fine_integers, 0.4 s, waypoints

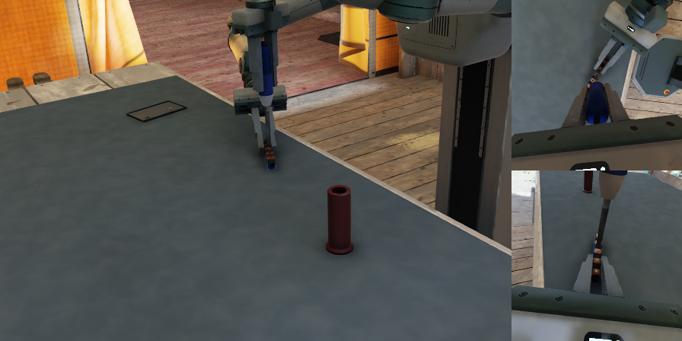R 599 -25 21, 35 77 -53, 91 -42 0, 16. L 610 1 183, 0 0 -100, -96 -27 0, 33. Base. Camera 1254 1118 573, -43 -80 -42, -86 50 -6
59920,-2466,2142,-19897,-12781,-11050,1636,60976,126,18273,25014,-18972,30,3271,0,0,0

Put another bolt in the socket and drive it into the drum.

59854,-2541,2171,-19938,-12808,-10994,2636,61386,2757,23500,27865,-14557,97,2276,4,-6,-3
